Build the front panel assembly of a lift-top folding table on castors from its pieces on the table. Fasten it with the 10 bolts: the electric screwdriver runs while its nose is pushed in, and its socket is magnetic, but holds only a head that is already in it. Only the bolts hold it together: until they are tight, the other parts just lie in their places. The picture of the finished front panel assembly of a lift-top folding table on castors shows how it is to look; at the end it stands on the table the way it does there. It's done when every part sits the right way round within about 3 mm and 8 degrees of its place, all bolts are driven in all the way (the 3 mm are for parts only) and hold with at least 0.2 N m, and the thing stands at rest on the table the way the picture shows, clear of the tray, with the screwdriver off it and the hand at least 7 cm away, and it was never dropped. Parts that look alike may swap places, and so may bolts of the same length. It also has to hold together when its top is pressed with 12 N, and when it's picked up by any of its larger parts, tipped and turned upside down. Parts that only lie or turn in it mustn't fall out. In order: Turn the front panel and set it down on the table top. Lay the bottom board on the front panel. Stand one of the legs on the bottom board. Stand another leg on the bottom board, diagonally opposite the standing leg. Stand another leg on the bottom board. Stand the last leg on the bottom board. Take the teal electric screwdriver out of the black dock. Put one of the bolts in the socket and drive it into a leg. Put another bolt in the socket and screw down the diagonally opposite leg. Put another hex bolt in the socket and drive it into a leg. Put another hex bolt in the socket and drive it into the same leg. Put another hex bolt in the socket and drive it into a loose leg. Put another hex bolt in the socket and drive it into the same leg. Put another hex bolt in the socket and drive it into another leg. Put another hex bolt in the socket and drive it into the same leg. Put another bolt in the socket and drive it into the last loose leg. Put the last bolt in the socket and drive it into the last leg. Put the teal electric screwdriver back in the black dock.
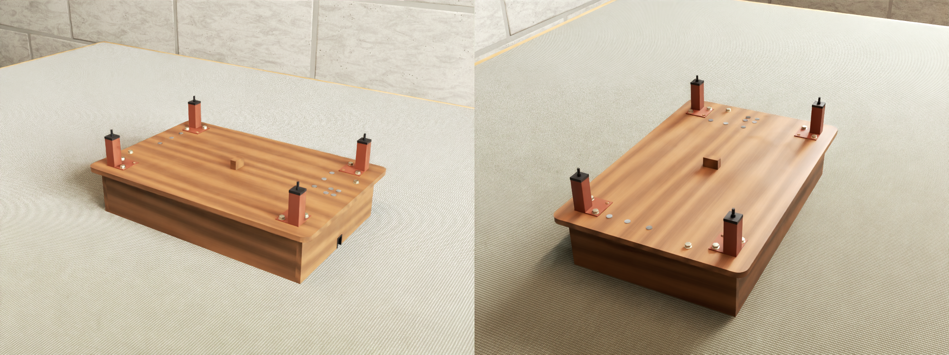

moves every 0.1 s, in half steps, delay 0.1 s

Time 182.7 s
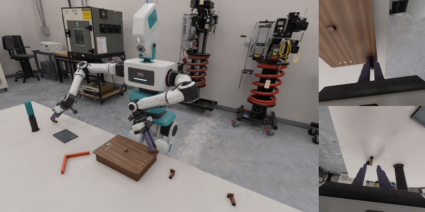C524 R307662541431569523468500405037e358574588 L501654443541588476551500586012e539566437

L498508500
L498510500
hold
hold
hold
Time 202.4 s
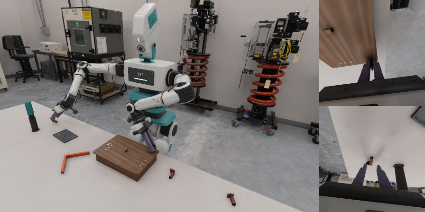C524 R307662541431569523468500405037e358574588 L501655443546584472552501586012e534567437

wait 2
L502512500502500498500
hold
L502512500502500500500
hold
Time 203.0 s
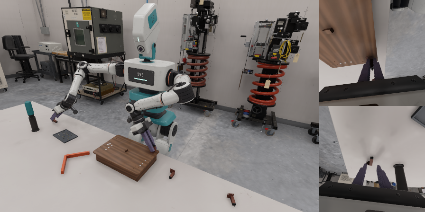C524 R307662541431569523468500405037e357574588 L501655443546584472552501586012e534567437

hold
L502508500
L502506500
L502502502
L502498502
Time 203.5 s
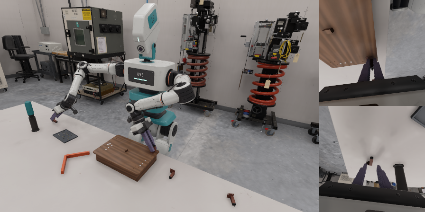C524 R307662541431569523468500405037e357574588 L501655443546584472552500586012e534567437

hold
hold
L500504500
L500508500
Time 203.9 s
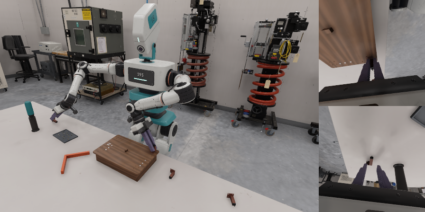C524 R307662541431569523468500405037e358574588 L501655443546584472552500586012e534567437

L500510500
hold
L500512500
hold
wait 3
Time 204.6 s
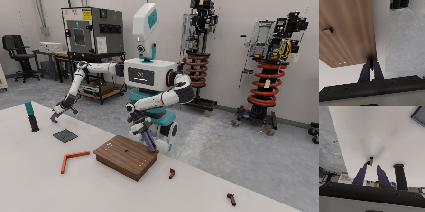C524 R307662541431569523468500405037e357574588 L501655443546584472551501586012e534567437

hold
L500510500
L500508500
L500506500
L500500500
L500498500
L498498500
L498500500
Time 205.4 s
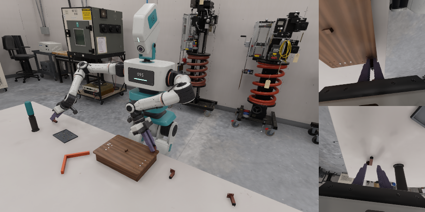C524 R307662541431569523468500405037e358574588 L501654443546584472552500586012e534567437

L500506500
L500510500
L500510500
L500512500
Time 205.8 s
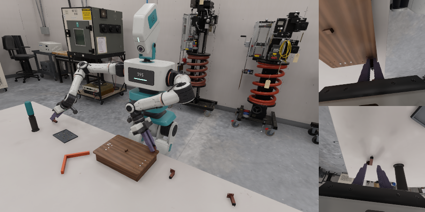C524 R307662541431569523468500405037e357574588 L500655443546584472551501586012e534567437

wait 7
L500510500
L500508500
L500502500
L502500500
L502498502
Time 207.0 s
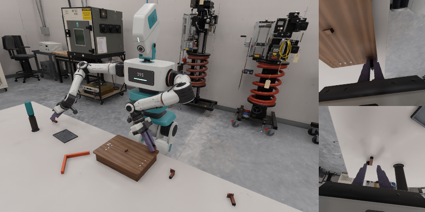C524 R307662541431569523468500405037e357574588 L500655443546584472552500586012e534567437

hold
L500502500
L500506500e494496500
L500508500
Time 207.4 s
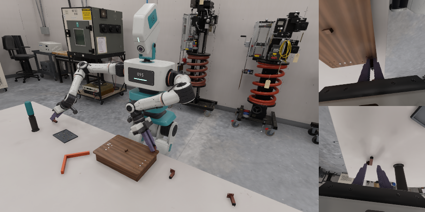C524 R307662541431569523468500405037e357574588 L501655443546584472552500586012e534567437

L500510502
hold
L500512500
hold
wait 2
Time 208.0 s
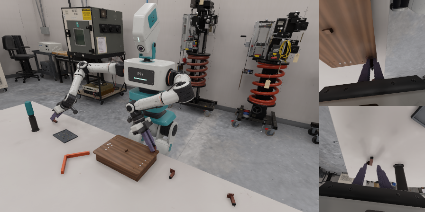C524 R307662541431569523468500405037e357574588 L501655443546584472551501586012e533566437

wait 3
L500510500
L500508500
L500504500
L500500498
L500498498
L502498498
L502500498
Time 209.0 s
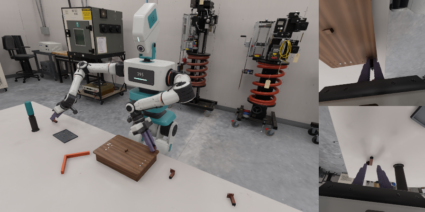C524 R307662541431569523468500405037e357574588 L501654443546584472552500586012e534566437

L502502498
L502506498
L500508500
L500508500
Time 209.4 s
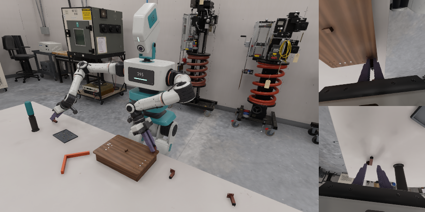C524 R307662541431569523468500405037e357574588 L501655442546584472552500586012e534566437

L500510500
hold
hold
hold
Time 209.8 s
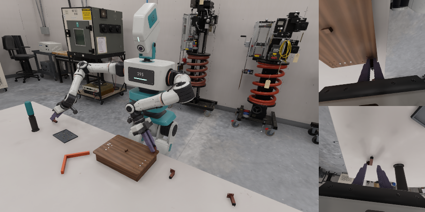C524 R307662541431569523468500405037e357574588 L501655442547584472552500586012e534566437

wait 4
L500508500
L500506500
L500502500
L500500500
L500498500
hold
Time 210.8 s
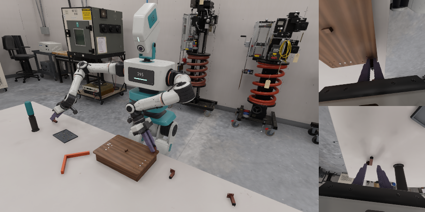C524 R307662541431569523468500405037e357574588 L501655442546584472552500586012e534566437

L500502500
L500506500
L500508500
L500508500
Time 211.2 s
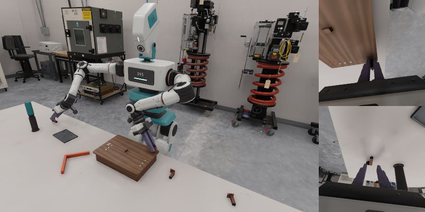C524 R307662541431569523468500405037e357574588 L501655442546584472552500586012e534566437

hold
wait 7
L500506500
L500502500
L500498502
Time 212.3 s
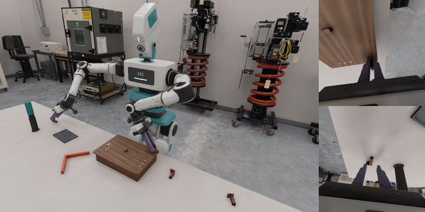C524 R307662541431569523468500405037e357574588 L501655442547584472552500586012e534567437

hold
hold
L500504500
L500508500
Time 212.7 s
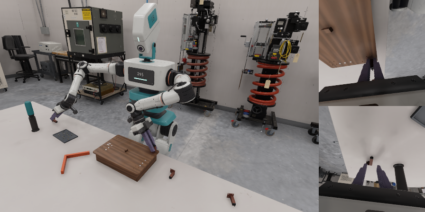C524 R307662541431569523468500405037e357574588 L501655443546584472552500586012e534566437

L500508500
L500510500
hold
hold
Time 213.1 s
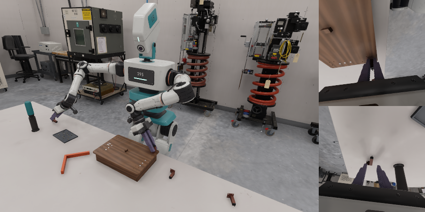C524 R307662541431569523468500405037e357574588 L501655443547584472552500586012e534567437

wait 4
L500508500502500502515
L500506500502500502511
L500504500
hold
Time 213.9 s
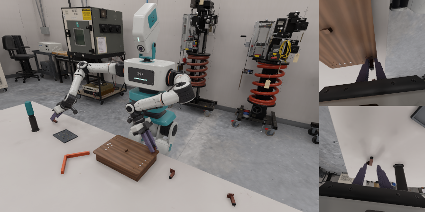C524 R307662541431569523468500405037e357574588 L501655443547584473551499586027e534567437

hold
L502502500500500500500
hold
hold
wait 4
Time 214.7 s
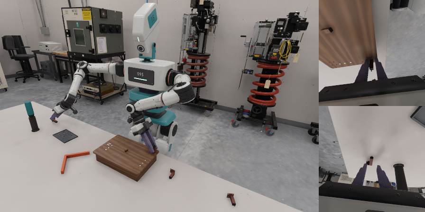C524 R307662541431569523468500405037e357574588 L501655442546584472551500586023e534567437

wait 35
L500500500
hold
hold
hold
hold
hold
hold
hold
hold
hold
hold
hold
hold
hold
hold
hold
hold
hold
hold
hold
hold
hold
hold
L502502498
L502502496
L502502496
L502502496
hold
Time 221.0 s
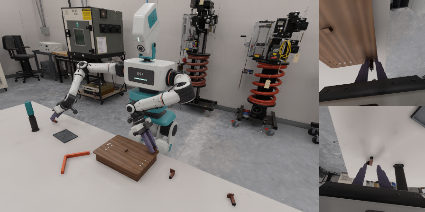C524 R307662541431569523468500405037e357574588 L501655442546584473552500586023e534567437

L502502498
hold
hold
hold
L502502498500500500477
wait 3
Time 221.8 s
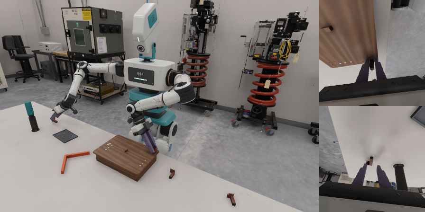C524 R307662541431569523468500405037e357574588 L501655441546584472552500586013e535567437

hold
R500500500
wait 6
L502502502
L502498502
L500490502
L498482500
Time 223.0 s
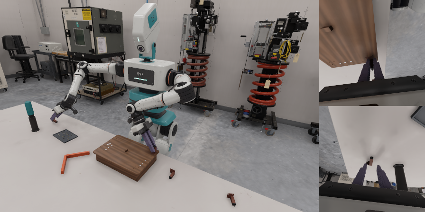C524 R307662541431569523468500405037e357574588 L501655442546584473552500586012e535566437

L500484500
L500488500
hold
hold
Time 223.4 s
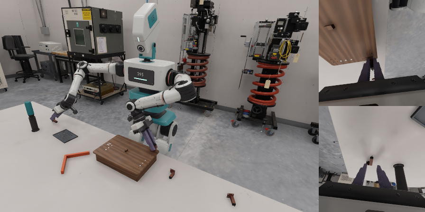C524 R307662541431569523468500405037e357574588 L501652442546584472552500586012e535565437

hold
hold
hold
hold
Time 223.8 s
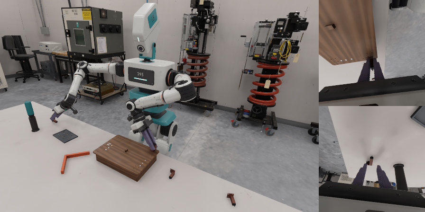C524 R307662541431569523468500405037e357574588 L501651442546584472552500586013e535565437

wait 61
L500504500
L498510502498500498500
L496516504
L497518506500500496500
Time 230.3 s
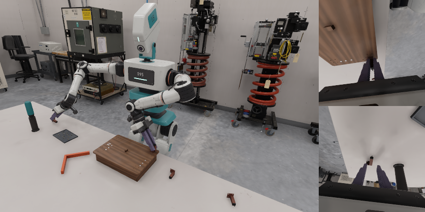C524 R307662541431569523468500405037e357574588 L501653442547584472551500586012e534565437

L498514504
L500510502
L500510502
L500512502
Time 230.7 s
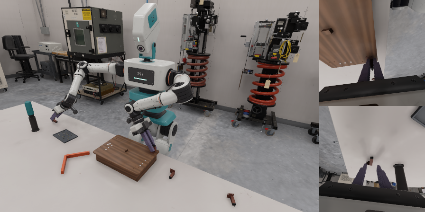C524 R307662541431569523468500405037e357574588 L501655443548583471551500586012e532567437

hold
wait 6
L500508500
L500506500
L502502500
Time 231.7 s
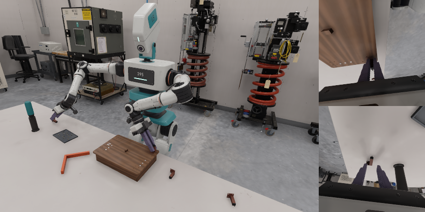C524 R307662541431569523468500405037e357574588 L501655443548583471551500586012e532567437

L502500500
L500498502500500500500
L500500502
L500504502
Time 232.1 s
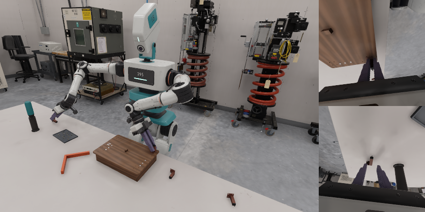C524 R307662541431569523468500405037e357574588 L501654443548583472551500586012e532567437

L500508500
L500510500
hold
hold
hold
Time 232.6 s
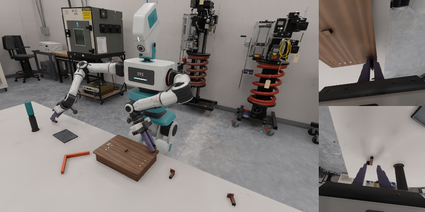C524 R307662541431569523468500405037e357574588 L501655443548583471551500586012e532567437

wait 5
L500508500
L500504500
L500500500
L500498500
hold
L498500498
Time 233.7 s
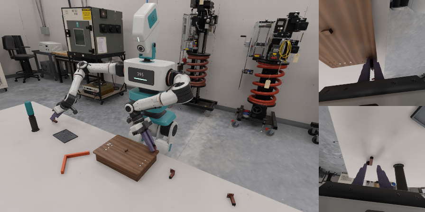C524 R307662541431569523468500405037e357574588 L501654443548583472551500586012e532567437

L498504498
L500508500
L500508500
L500510500
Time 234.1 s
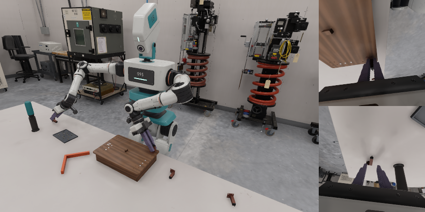C524 R307662541431569523468500405037e357574588 L500655443548583471551500586012e532567437

hold
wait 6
L502508500
L502506500
L502502500
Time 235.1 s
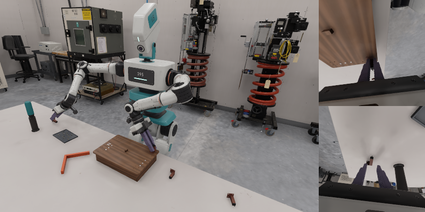C524 R307662541431569523468500405037e357574588 L500655443548583471551500586012e532567437

L502498500
L504496500
hold
L502500500
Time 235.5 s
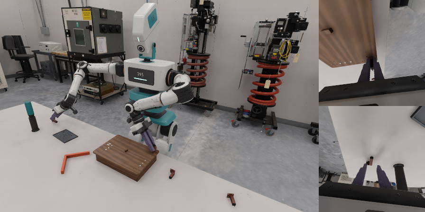C524 R307662541431569523468500405037e357574588 L501654443548583472551500586012e532567437

L502506500
L502510500
L500508500
L500508500
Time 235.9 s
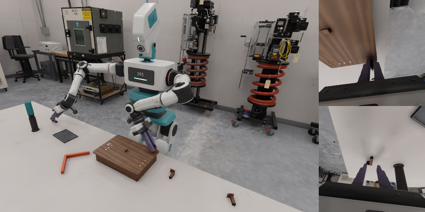C524 R307662541431569523468500405037e357574588 L501655443548583471551500586012e532567437

L500510500
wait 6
L500508500
L500506500
L500502500
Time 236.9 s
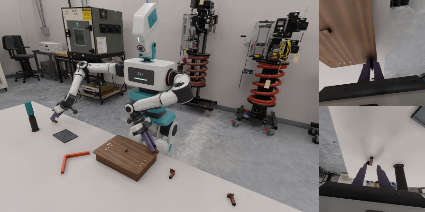C524 R307662541431569523468500405037e357574588 L501655443549582471551500586012e532567437

L500500500
L500498500
hold
L500502500
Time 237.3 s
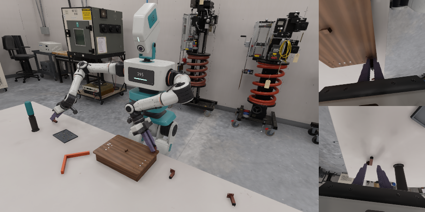C524 R307662541431569523468500405037e357574588 L501655443548583472551500586012e533567437

L500506500
L500506500
L500508500
hold
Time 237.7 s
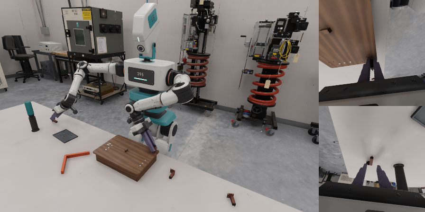C524 R307662541431569523468500405037e357574588 L501655443548583471551500586012e532567437

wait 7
L500506498
L500502500
L500498500
hold
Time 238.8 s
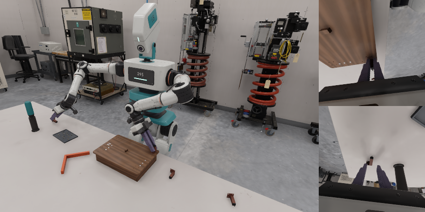C524 R307662541431569523468500405037e357574588 L501655443548583471551500586012e532567437

L498498500
L498502500
L500506500
L500508500
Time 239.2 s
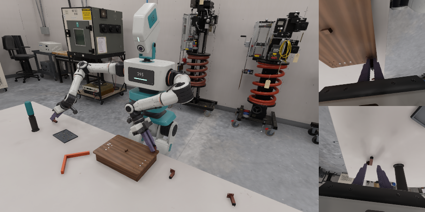C524 R307662541431569523468500405037e357574588 L501655443548583471551500586012e533567437

L500510500
hold
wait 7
L502508500
L502504500
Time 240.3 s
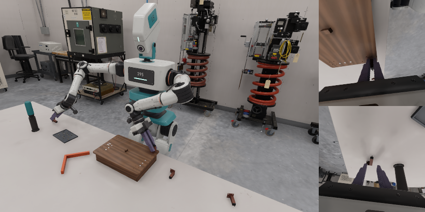C524 R307662541431569523468500405037e357574588 L501655443548583471551500586012e532567437

L500500500
L502498498
L502496498
L502498498
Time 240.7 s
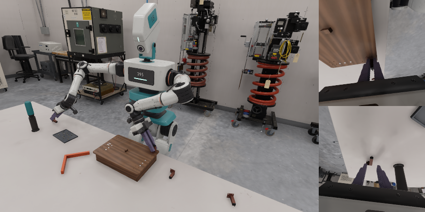C524 R307662541431569523468500405037e357574588 L501654443548583472551500586012e533567437

L502504500
L500508500
L500508500
L500508500
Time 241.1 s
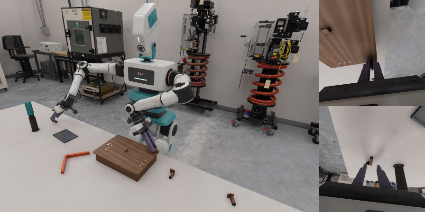C524 R307662541431569523468500405037e357574588 L501655442548583472551500586012e533567437

hold
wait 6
L500508500502500502515
L500506500502500502511
L500502498
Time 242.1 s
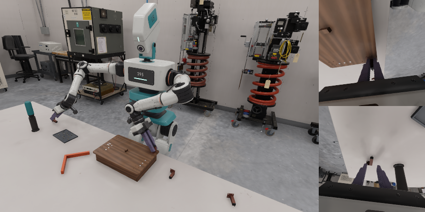C524 R307662541431569523468500405037e357574588 L501655442549583471551500586012e533567437

hold
hold
hold
hold
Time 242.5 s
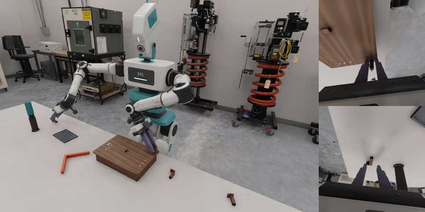C524 R307662541431569523468500405037e357574588 L501655442548583472551499586023e533567437

hold
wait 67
L502500498
L504502498
hold
